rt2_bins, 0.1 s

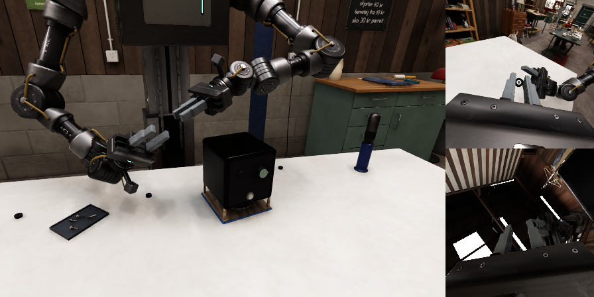R 437 -146 238, 54 60 59, -29 79 -53, 31. L 434 -86 277, 34 -88 -32, -93 -36 0, 17. Base. Camera 1010 -241 447, -83 38 -40, 41 91 2

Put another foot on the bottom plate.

0 124 118 123 105 119 122 176 121 144 125 144 135 128 255 128 128 128
